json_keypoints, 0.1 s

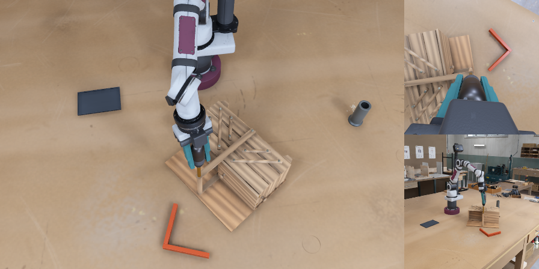R 471 -48 241, 20 8 -98, 36 -93 -1, 33. Camera 879 -82 1090, -49 5 -87, 13 99 -1
{"arm": {"points": [447.5, -57.2, 358.1, 461.5, -22.9, 240.9, 480.4, -72.1, 240.6]}}

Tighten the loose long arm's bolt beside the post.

{"arm": {"points": [444.1, -53.7, 379.3, 462.9, -34.6, 261.9, 470.0, -53.2, 261.7]}}
